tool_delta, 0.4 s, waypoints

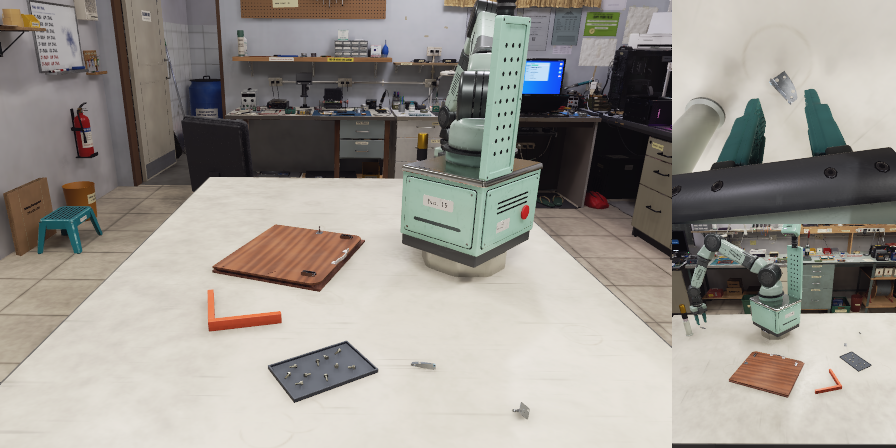R 373 433 1642, 0 100 0, 67 0 -74, 40. Camera 487, 0 33 94, 100 -1 0

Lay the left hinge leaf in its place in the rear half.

R498497514501500454500
